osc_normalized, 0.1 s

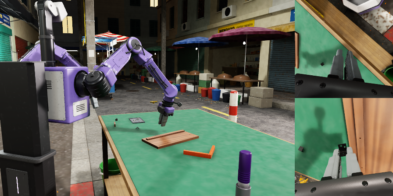R 468 -441 845, 14 27 -95, -55 -78 -31, 16. L 482 24 921, -22 -40 -89, 43 78 -46, 10. Base. Camera -811 -780 1203, 94 32 -15, 32 -95 0

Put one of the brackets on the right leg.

[0.013, -0.140, -0.010, -0.055, 0.029, -0.005, 1.00, 0.000, 0.000, 0.000, 0.000, 0.000, 0.000, 0.79, 0.000, 0.000, 0.000]
